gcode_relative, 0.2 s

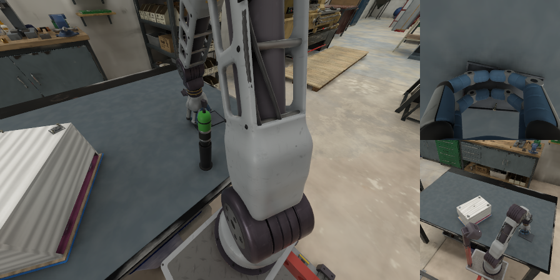R 760 -183 3, 2 -13 -99, 14 -98 13, 0, tips 18 -8 130, 18 7 130, -18 9 131, -18 -9 131. Base. Camera 311 138 433, 53 -45 -72, -65 -76 0

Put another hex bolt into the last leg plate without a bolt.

G91 G1 X0.0 Y0.0 Z1.7
